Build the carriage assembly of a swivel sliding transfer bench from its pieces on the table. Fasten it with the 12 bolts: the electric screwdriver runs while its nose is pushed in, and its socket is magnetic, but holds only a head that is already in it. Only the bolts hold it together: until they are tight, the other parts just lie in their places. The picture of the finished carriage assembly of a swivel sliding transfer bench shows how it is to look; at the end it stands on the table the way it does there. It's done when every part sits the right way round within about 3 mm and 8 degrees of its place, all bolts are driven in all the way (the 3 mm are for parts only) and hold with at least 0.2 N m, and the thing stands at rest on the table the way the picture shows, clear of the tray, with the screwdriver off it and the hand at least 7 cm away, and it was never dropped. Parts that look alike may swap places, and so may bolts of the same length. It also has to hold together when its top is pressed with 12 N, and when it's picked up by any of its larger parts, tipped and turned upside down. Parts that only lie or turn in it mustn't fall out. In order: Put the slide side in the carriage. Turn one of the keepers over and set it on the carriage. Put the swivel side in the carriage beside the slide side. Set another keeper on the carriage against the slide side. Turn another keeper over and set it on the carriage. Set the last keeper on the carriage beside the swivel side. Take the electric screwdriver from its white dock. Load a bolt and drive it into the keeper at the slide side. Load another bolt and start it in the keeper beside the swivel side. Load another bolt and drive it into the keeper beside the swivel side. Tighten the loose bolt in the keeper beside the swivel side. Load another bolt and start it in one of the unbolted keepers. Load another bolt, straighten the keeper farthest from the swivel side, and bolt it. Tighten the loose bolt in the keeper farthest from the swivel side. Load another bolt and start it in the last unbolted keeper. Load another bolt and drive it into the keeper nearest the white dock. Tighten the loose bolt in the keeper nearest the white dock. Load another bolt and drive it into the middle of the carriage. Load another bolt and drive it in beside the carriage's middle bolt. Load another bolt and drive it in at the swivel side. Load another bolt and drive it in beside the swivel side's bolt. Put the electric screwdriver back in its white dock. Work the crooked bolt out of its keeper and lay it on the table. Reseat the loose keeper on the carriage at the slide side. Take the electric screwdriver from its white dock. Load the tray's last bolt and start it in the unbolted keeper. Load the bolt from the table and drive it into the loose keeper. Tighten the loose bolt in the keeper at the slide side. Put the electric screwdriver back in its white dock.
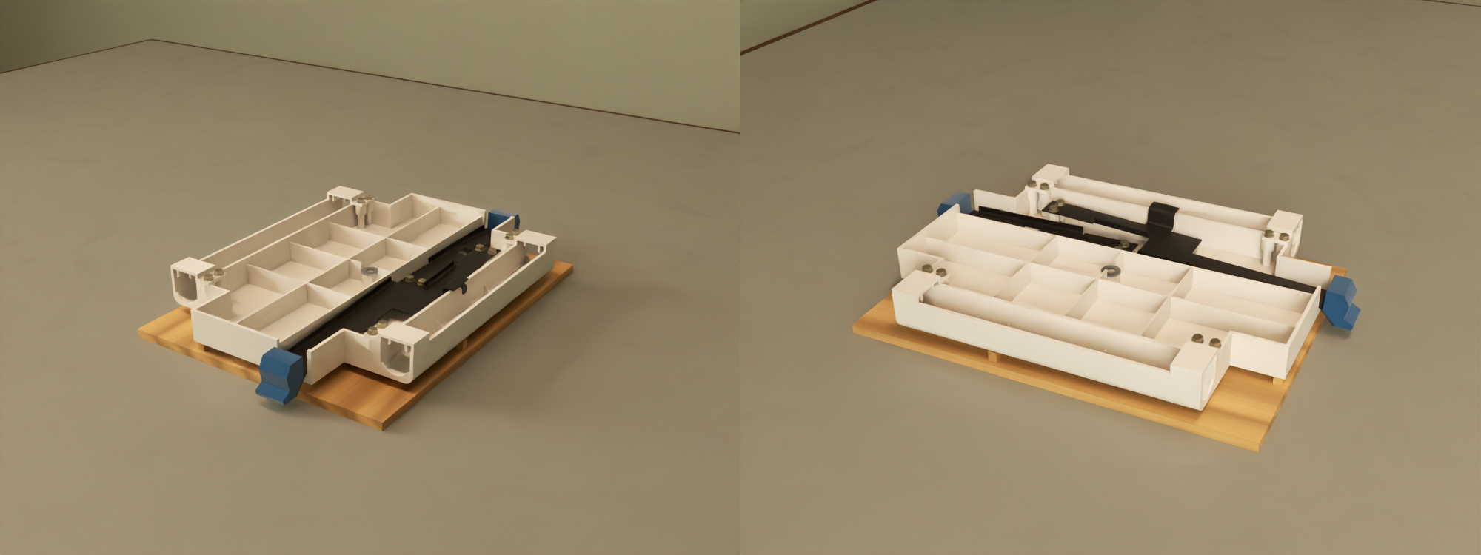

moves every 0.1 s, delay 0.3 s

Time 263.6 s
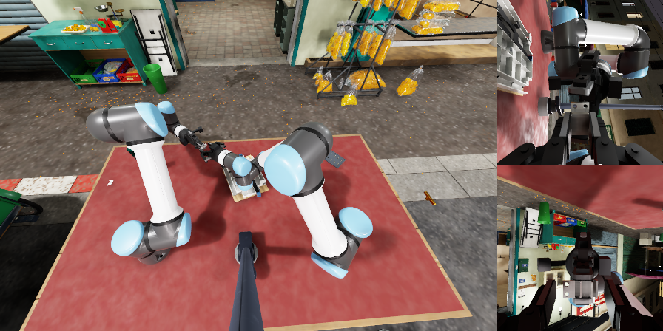C557 R443671391429531564434503425050 L438672394576491436492400504017

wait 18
R502499498 L498500501
R505498495 L494500505
R511495489 L493501506502501501500
R520492482 L497503500507501504500
R528489479 L504505493511501508500
R535488481 L512506486513501510500
R540489486 L517505481515502510500
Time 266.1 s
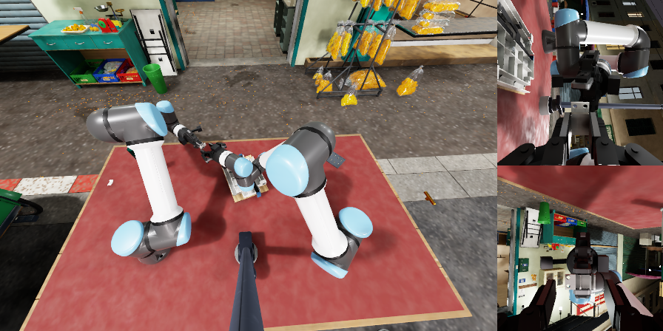C557 R447669387429531564434503425050 L436672396576494435493400501017

R545489490 L519505479516502511500
R548489492 L518505480516501512500
R547490494 L517506480515501511500
R547489494 L517506480516502511500
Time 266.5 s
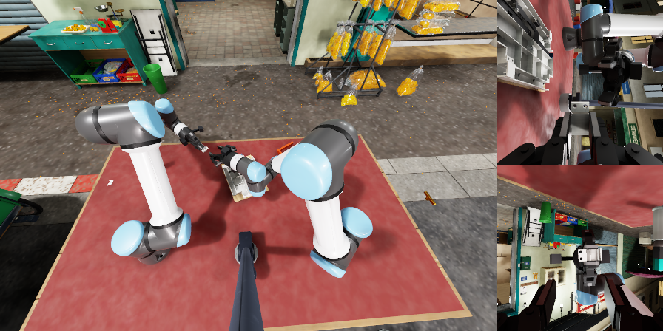C557 R463665380429530564434503425050 L441674389574516435506402482017

R546489494 L517506480515502511500
R546488494 L517505481515502511500
R546487495 L517505481515502511500
R545487496 L517504481515502512500
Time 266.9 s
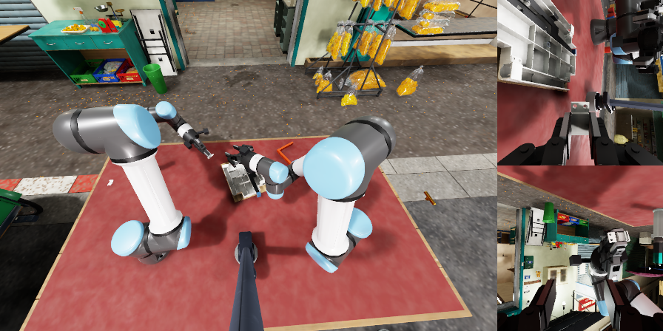C557 R484660376429530564434503425050 L449677381568542439520410460017

R542488496 L516505481515502512500
R535490496 L517505481515503511500
R525493497 L517505481514504511500
R515496499 L517504480514504512500
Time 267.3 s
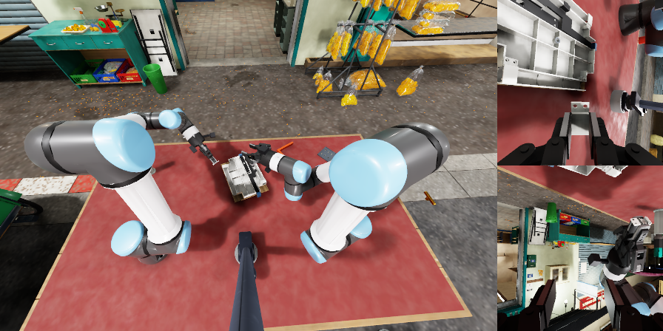C557 R506653374429530564434503425050 L458680371555566450533427440017

R507499500 L516505480514503512500
L516505480514504511500
L516505481513504511500
L517505481513504512500
